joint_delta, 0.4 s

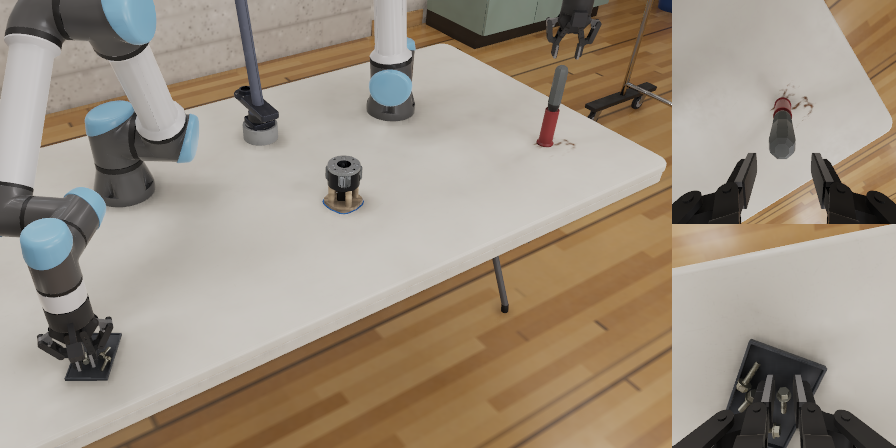R joints -38 27 107 133 90 152, 594 -670 35, -1 0 -100, -17 -98 0, 17. L joints -50 -4 104 99 90 -88, 454 686 282, 1 0 -100, 61 80 0, 50. Camera 1531 -727 985, -66 43 -61, 54 84 1

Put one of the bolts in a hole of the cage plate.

R500505503508500500500
